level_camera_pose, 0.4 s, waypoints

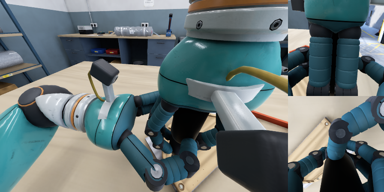R 59 152 82, 0 100 1, -98 0 21, 20, tips 0 -18 145, 12 19 146, -12 17 146. L 68 114 77, 98 1 -21, -21 0 -98, 28, tips 0 23 129, 12 -23 130, -12 -22 130. Base. Head 12 36. Camera 298, 0 59 81, 100 0 0
R515538271500600501402500521020t500500500i500500500m500500500 L517528269598501479479500402028t500500500i500500500m500500500 B500500500 E500500

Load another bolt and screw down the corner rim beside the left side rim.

R515539271500600501402500521005t500512496i500487495m500492497 L517529269598501479479500402013t500492497i500507498m500506498
